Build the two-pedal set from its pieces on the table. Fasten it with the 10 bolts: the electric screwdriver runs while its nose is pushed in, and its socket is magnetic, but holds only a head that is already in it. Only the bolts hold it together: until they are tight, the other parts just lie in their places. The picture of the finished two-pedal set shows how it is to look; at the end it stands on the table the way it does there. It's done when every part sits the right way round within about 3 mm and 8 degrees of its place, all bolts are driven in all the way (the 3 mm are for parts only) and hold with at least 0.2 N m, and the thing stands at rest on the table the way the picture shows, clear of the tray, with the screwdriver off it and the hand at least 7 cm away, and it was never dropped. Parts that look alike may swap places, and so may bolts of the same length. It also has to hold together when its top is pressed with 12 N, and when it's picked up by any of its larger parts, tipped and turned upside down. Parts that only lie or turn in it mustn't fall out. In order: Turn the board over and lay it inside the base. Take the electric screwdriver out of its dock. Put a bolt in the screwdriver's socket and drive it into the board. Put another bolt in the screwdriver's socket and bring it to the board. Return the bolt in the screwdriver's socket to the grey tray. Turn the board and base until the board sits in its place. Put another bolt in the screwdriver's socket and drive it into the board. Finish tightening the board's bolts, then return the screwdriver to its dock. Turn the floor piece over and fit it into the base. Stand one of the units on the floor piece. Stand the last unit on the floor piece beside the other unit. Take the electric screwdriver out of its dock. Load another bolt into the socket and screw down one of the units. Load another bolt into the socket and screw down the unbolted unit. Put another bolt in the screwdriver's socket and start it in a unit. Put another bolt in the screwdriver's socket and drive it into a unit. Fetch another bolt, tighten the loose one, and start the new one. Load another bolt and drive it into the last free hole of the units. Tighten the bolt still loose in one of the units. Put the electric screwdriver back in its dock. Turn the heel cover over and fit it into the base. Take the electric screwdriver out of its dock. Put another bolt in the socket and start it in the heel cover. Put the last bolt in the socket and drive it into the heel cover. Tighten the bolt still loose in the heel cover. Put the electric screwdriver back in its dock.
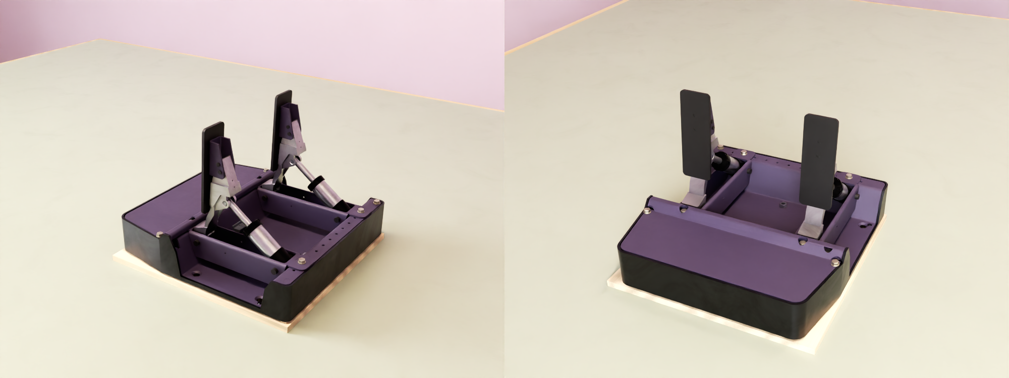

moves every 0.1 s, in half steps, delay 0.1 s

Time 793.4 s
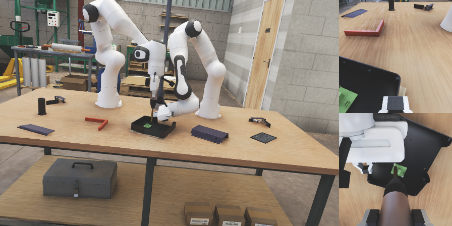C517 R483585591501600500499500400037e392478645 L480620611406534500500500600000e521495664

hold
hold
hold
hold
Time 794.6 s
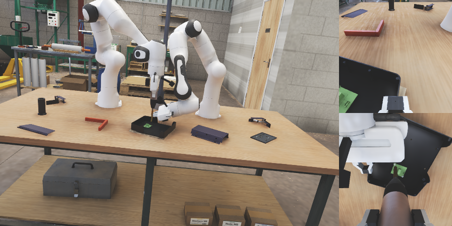C517 R483585591501600500499500400037e392478645 L480620611406534500500500600000e521495664

hold
hold
hold
hold
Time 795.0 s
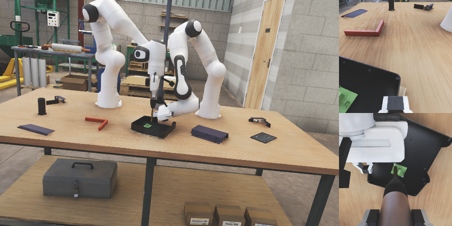C517 R483585591501600500499500400037e392478645 L480620611406534500500500600000e521495664

hold
hold
hold
hold
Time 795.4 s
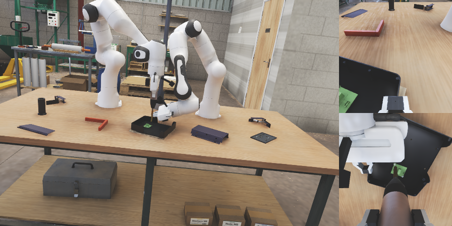C517 R483585591501600500499500400037e392478645 L480620611406534500500500600000e521495664

hold
hold
hold
hold
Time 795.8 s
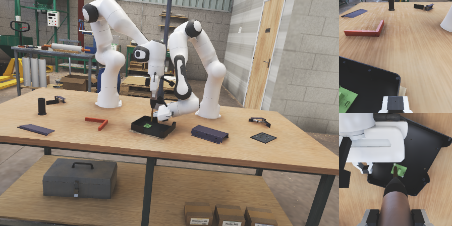C517 R483585591501600500499500400037e392478645 L480620611406534500500500600000e521495664

hold
hold
hold
hold
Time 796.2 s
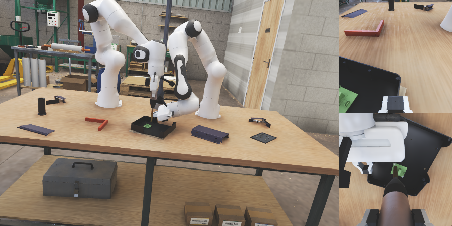C517 R483585591501600500499500400037e392478645 L480620611406534500500500600000e521495664

hold
hold
hold
R500502500
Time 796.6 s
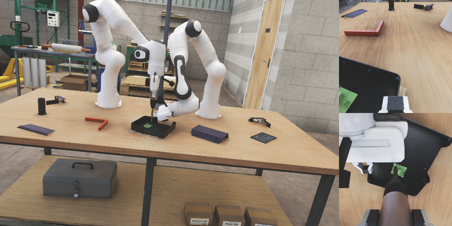C517 R483585591501600500499500400037e392478645 L480620611406534500500500600000e521495664

R501506502
R501510502
R503512501
R503514501
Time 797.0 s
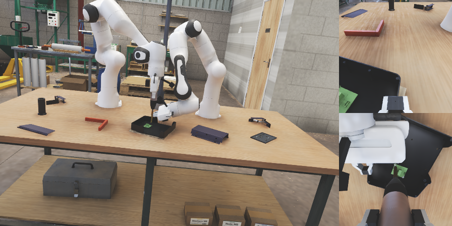C517 R483587591501600500499500400037e393478644 L480620611406534500500500600000e521495664

R503512501
R500510500
R500508500
R500506500
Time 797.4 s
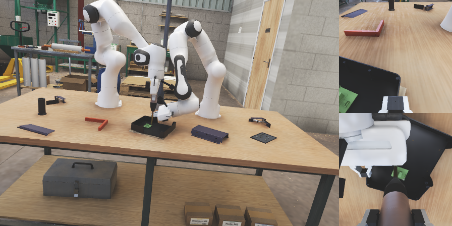C517 R483590592501600500499500400037e394479642 L480620611406534500500500600000e521495664

R500504500
R499504498
R500502500
R498504501
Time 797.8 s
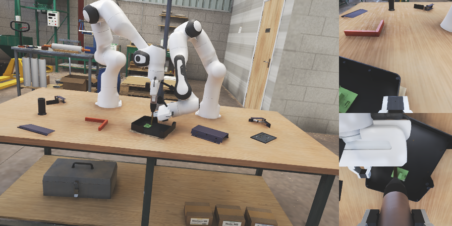C517 R483591592501600500499500400037e394480642 L480620611406534500500500600000e521495664

hold
R500504500
R500506500
hold
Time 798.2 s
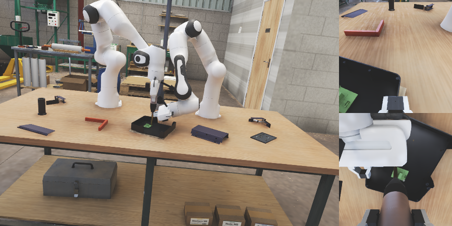C517 R483591592501600500499500400037e394480641 L480620611406534500500500600000e521495664

R497508499
R497508499
R497508499
hold
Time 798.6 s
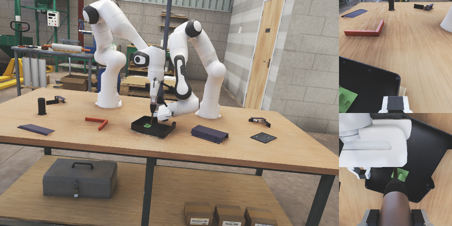C517 R483592592501600500499500400037e394480641 L480620611406534500500500600000e521495664

R498506501
hold
hold
R500504500
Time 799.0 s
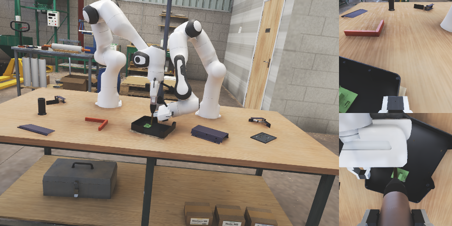C517 R483592592501600500499500400037e394480641 L480620611406534500500500600000e521495664

hold
hold
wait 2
R500506500
hold
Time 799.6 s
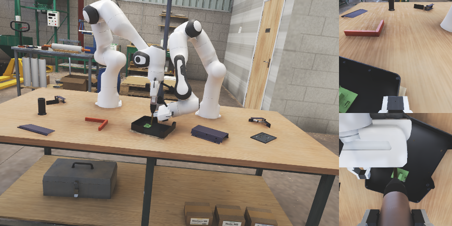C517 R483592592501600500499500400037e394480641 L480620611406534500500500600000e521495664

hold
hold
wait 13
R498504501
hold
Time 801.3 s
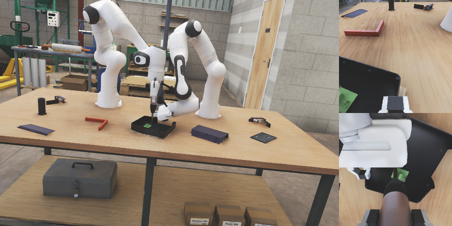C517 R483592592500600500499500400037e394480641 L480620611406534500500500600000e521495664

R498502501
R498500501
R498498501
R498498501
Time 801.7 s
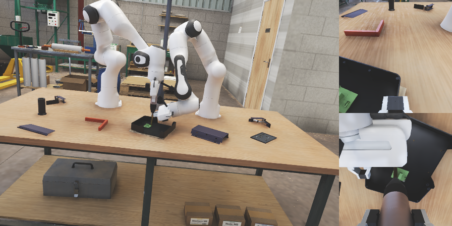C517 R483592592501600500499500400037e394480641 L480620611406534500500500600000e521495664

R500498500
hold
R500498500
hold
R499496498
hold
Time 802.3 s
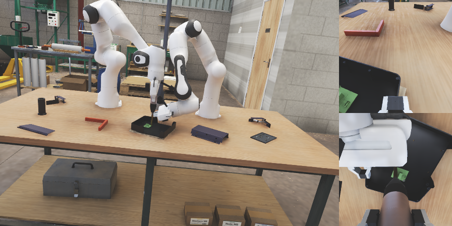C517 R483592592501600500499500400037e394480641 L480620611406534500500500600000e521495664

hold
hold
hold
hold
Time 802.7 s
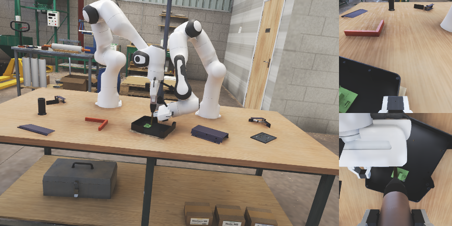C517 R483592592501600500499500400037e394480641 L480620611406534500500500600000e521495664

hold
hold
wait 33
R500496500
R500492500
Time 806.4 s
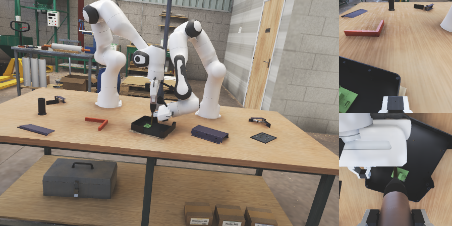C517 R483591592501600500499500400037e394480641 L480620611406534500500500600000e521495664

R500488500
R500482500
R500474500
R500464500
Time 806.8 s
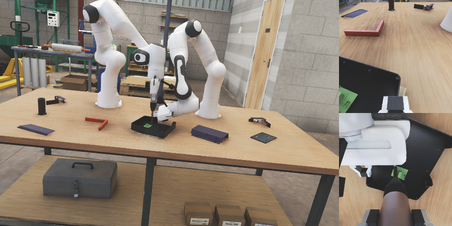C517 R483589592501600500499500400037e393479643 L480620611406534500500500600000e521495664

R500460500 L503504501
R500462500 L504502501
R500472500 L509498501
R500484500 L515494501
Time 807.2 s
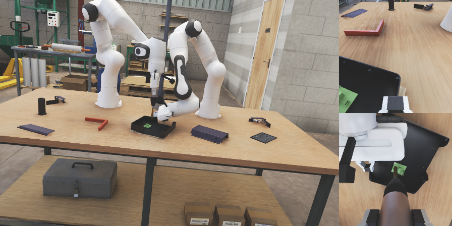C517 R483581592501600499499499400037e391477646 L480620611406534500500500600000e521495664

R500492500 L523488500e509490501
L531484498
L540482499
L548480498
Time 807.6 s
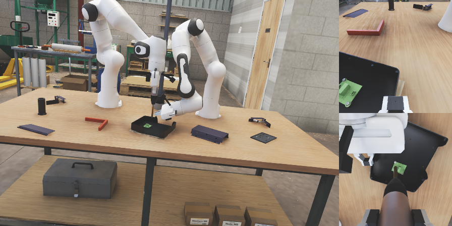C517 R483580592501600500499500400037e390477647 L486618611406535500500500600000e523493664

L547482501
L540484499e515488495
L528490501
L517494500
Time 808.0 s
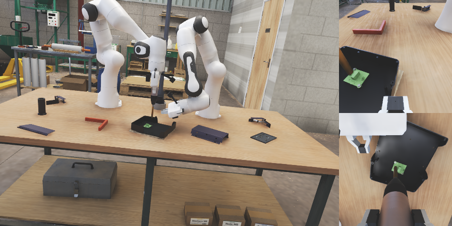C517 R483580592501600500499500400037e390477647 L495614611406535500500500600000e528489663

L506498500
hold
hold
L500500500
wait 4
Re509496507
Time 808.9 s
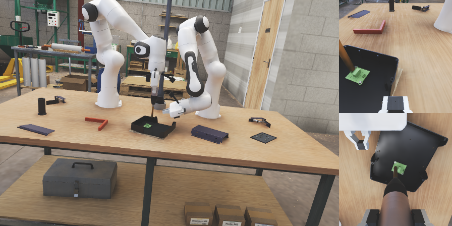C517 R483580592501600500499500400037e390477647 L497614611406534500500500600000e529488662

Re526486527
Re542480542
Re548480547
Re548482547
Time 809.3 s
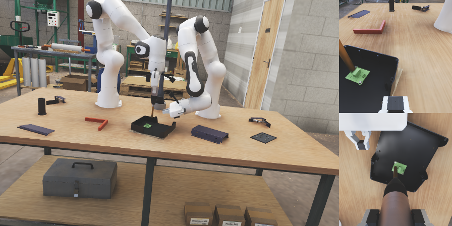C517 R483580592501600500499500400037e395474652 L497614611406534500500500600000e529488662

Re538488537
hold
hold
hold
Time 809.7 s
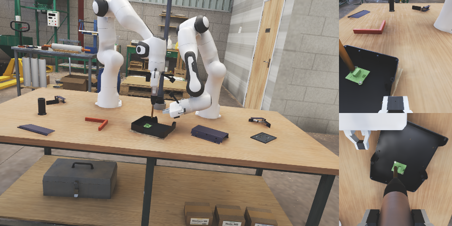C517 R483580592501600500499500400037e403472659 L497614611406534500500500600000e529488662

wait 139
L501500497
R500488500 L506498492494502496500
R502474499 L514494480487506492500
R501456497 L527490461475512483500
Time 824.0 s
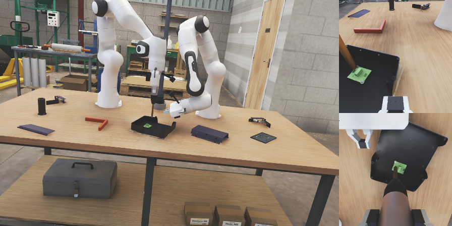C517 R483578592501600500499500400037e402472659 L498613610407536501502503600000e529488663

R499440498 L540488444466518476500e508490512
R497426499 L548484432458524470500
R498416501 L557482425452528466500
R501412502 L562478423451530464500e494500515
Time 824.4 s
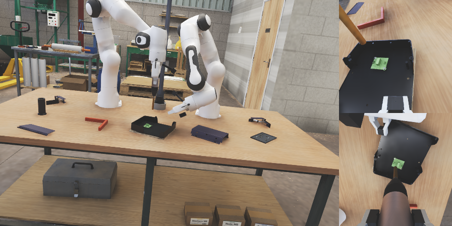C517 R483565591501600499499499400037e393473658 L507610598415553502519527594000e531486664

R503410501 L565478425456534465500
R503408501e472506497 L565476426458538464500
R500408500 L571476429460540463500
R497408499 L570476433462542464500e472522499
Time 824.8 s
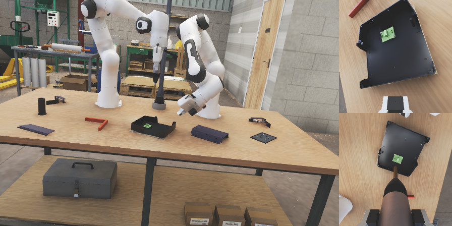C517 R483546592501600499499499400037e385474658 L521605582432574502552546572000e529487666

R497412499 L573476436467544465500
R500420500 L576474440470546464500
R503430501 L583472441472548463500e477526483
R503450501 L582474444475552464500
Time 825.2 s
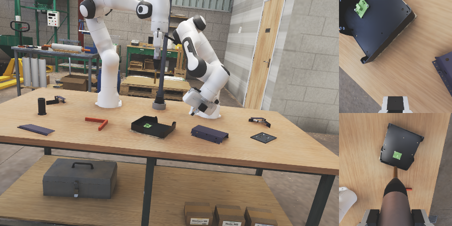C517 R483528592501600499499499400037e382474659 L537600569455589501583542537000e524492664

R502470499 L585474445479552465500
R503486501 L587472451484552465500e486526473
L587472457488552464500
L580476464491548467500
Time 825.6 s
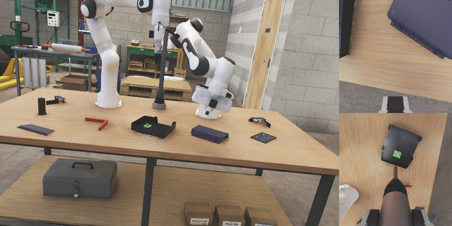C517 R483523592501600500499500400037e383473659 L556594558480598501598520496000e521497659

L572480471495542472500
L555486481497530480500e495514485
L534490488497518486500
L515496495497508492500
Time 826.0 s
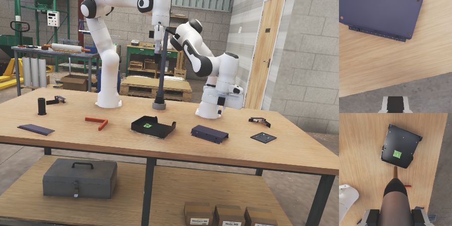C517 R483523592501600500499500400037e383473659 L569590553498600501595502467000e520500654

L506500498499502498500
hold
L500500500
hold
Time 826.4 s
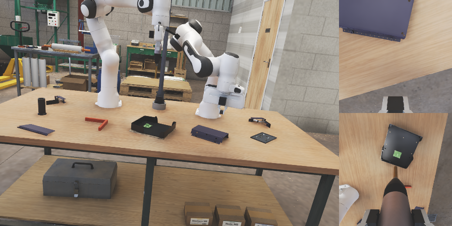C517 R483523592501600500499500400037e383473659 L571590552500600500594500465000e520501654

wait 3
Le509488501
Le538460500
Le565436499
L500500500e578432498
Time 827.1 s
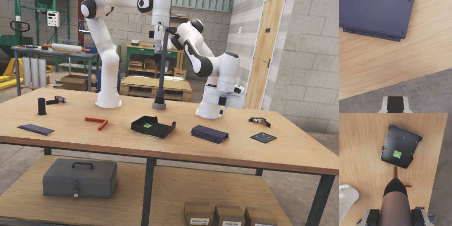C517 R483523592501600500499500400037e383473659 L571590552500600500594500466000e523497654

Le582438497
L500500500e583446496
Le582454497
Le579462496
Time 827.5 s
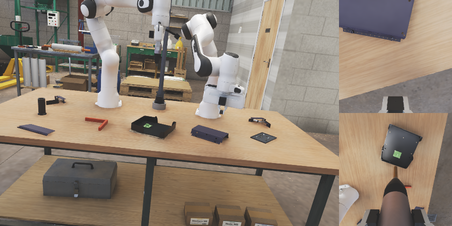C517 R483523592501600500499500400037e383473659 L571590552500600500594500466000e540484653

Le575470497
Le571476497
Le563482497
Le554486498
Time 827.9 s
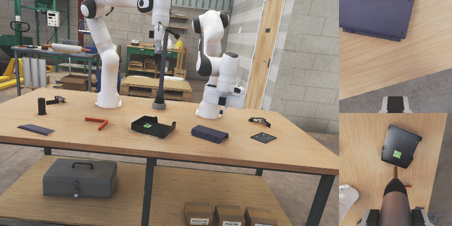C517 R483523592501600499499499400037e383473659 L570590552500600500594500466000e556477653

Le540492499
hold
hold
hold
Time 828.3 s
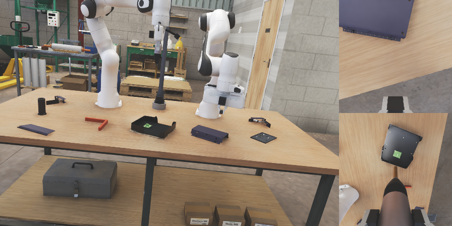C517 R483523592501600500499500400037e383473659 L570589552500600500594500466000e564476652

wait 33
R497498499 L500500500500500500540
R489500498500502500500e487504494 L503502501501496502540
R475504496500506500500 L506506504504490505540
R453508493500514500500 L513512508508478510540
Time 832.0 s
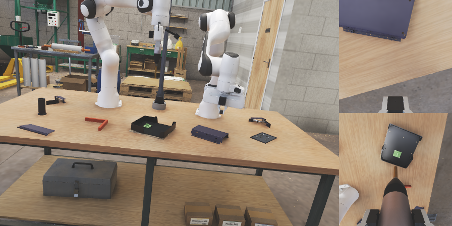C517 R482523591500600500498500400037e382474659 L571590552499600500594501466003e564476652

R431512490500520500500 L518516511512470515533
R409518489500524500500e426520513 L524520513517462519500
R400520492502526499500 L528522514520456521500
R397522496502528499500 L531524515524454519500
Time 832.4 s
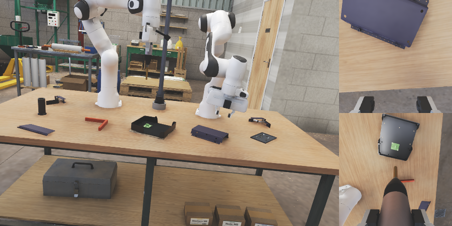C517 R468526589501600499485499401037e371477661 L574593554488599508598513487051e564477649

R398522498501528502500e432526534 L531526517526456519500
R397522496501528502500 L529526517527456518500
R397522496501528502500 L531526517529456517500
R398520498501528502500e449528547 L531526517531458515500
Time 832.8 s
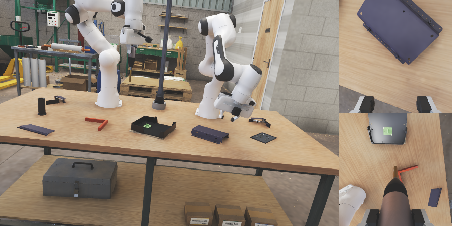C517 R446531588501600499464499407037e355482668 L580599558470594519594525524051e563481641

R400520499500528500500 L531526517532460514500
R399520501502528499500 L529524517536460513500
R398520504503528501500e465530557 L529524517538460512500
R396520506500528500500 L529524517540464511500
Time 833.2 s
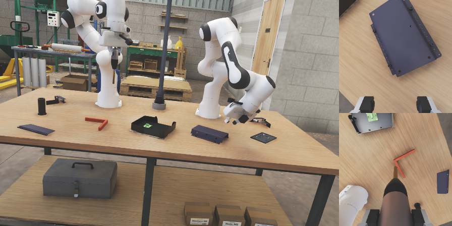C517 R424536588501600499446499416037e345488679 L587604561453584528578524558051e564488631

R397522508500528500500e472530560 L529522515540466511500
R397522508501528502500 L528518514537470508500
R396520506501528502500e488524557 L525514510532476506500
R394520507500528500500 L517510507523482505500
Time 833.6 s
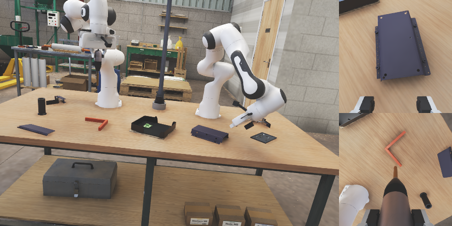C517 R405541589501600499431500428037e339495692 L592608564440572536560511579051e569497621

R394522507500528500500e494524555 L510508505514488504500
R396522511500528500500
R399522514501528502500e502518548 L501502502503500501500
R400522516501528502500
